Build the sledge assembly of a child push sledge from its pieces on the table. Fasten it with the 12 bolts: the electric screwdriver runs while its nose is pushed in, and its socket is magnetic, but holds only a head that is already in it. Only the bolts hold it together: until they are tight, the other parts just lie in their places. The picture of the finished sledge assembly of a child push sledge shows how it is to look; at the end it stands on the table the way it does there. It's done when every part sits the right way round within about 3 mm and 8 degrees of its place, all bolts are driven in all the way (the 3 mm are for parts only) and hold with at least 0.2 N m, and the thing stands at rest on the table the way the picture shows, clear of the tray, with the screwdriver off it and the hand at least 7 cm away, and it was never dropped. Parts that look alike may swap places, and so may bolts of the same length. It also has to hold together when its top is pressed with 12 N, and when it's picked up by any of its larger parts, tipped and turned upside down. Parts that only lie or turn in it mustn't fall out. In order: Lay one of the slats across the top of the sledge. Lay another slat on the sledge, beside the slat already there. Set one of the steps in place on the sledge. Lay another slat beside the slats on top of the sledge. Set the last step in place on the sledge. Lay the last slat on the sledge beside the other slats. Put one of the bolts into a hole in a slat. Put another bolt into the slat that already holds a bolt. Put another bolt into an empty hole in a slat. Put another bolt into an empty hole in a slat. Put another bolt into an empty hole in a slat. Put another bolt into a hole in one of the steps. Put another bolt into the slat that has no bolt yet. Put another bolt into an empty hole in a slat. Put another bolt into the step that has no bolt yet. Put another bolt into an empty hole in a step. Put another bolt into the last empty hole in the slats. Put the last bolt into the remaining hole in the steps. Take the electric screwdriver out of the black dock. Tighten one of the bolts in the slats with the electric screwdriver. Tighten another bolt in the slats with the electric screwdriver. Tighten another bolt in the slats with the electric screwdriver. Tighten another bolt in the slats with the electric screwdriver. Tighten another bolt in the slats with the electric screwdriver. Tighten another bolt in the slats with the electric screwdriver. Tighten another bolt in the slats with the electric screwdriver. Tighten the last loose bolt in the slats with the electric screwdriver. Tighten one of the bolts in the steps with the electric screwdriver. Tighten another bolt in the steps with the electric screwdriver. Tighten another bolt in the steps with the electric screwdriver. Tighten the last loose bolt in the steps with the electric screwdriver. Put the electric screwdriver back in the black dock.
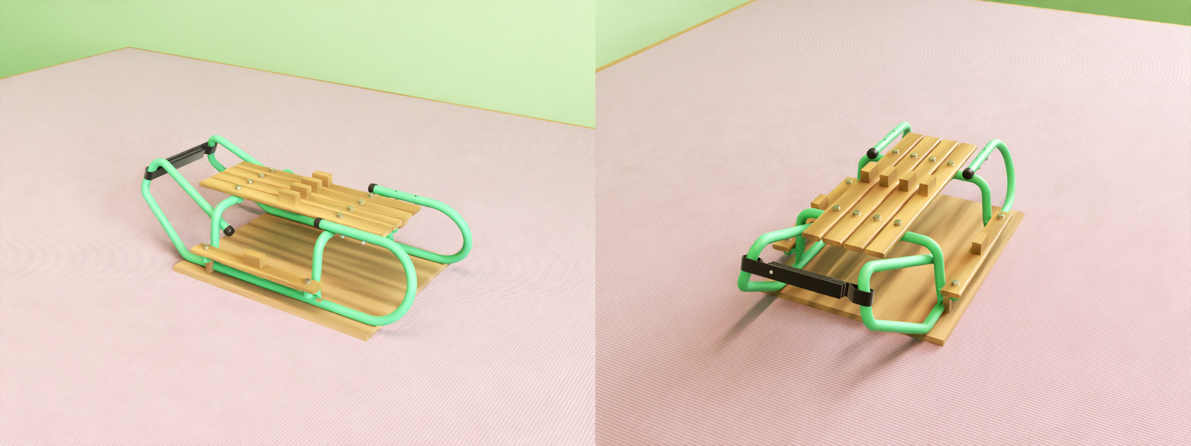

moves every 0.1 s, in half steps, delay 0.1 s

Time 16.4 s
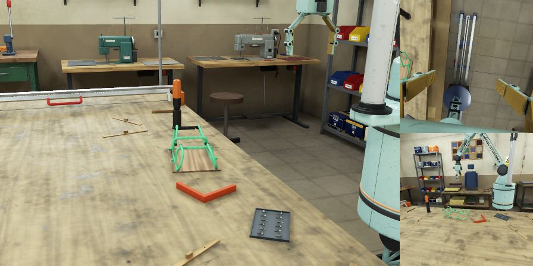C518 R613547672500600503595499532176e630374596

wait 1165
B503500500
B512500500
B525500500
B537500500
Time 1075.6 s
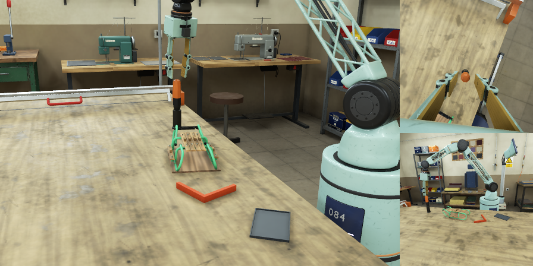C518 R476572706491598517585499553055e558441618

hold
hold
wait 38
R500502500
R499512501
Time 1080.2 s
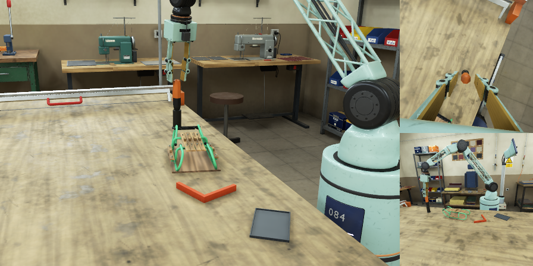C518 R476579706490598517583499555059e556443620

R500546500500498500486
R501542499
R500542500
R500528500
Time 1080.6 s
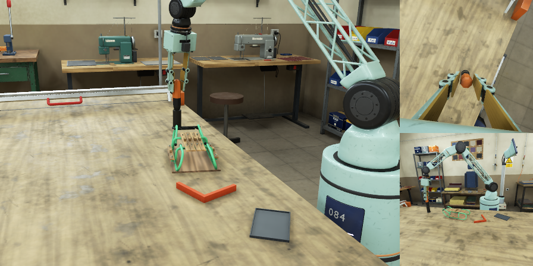C518 R476589706490598517583499556044e553447623

R500518500500500500460
R500508500500500500460
R500504500500500500467
hold
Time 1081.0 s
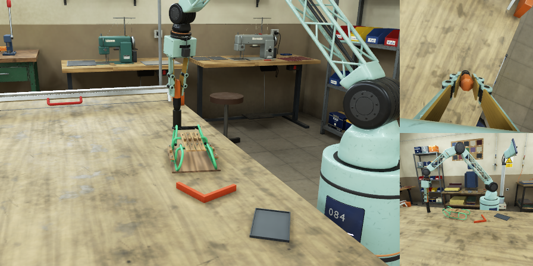C518 R476592706490598517583499556033e553447623

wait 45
R500496500
R500482500
R500464500
R499448499
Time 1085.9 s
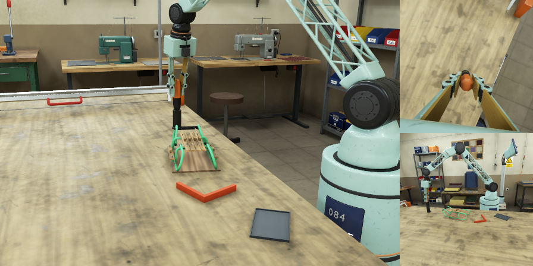C518 R476590706490598517583499556033e554446622

R499432499
R500416500
R503406500
R503404503
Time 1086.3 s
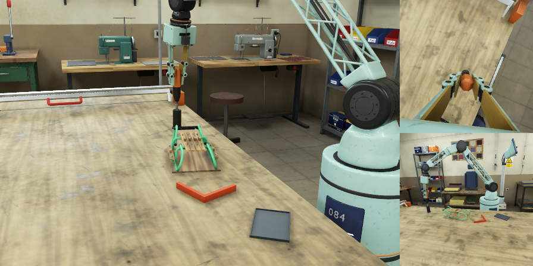C518 R475575705490598517583499556033e558441618

R503422497500502500500
R501454484497504500500
R501482460494506497500
R502496435491510495500
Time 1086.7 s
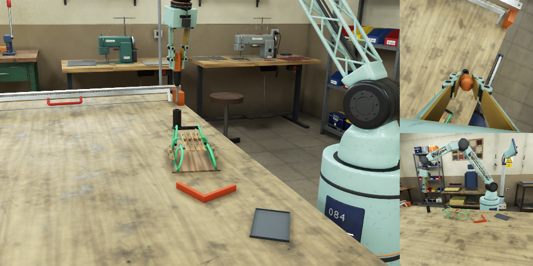C518 R476561704490598516583499555033e561438615

R505504413490516493500
R509510400487518491500
R510512396482518490500
R508514395481518491500
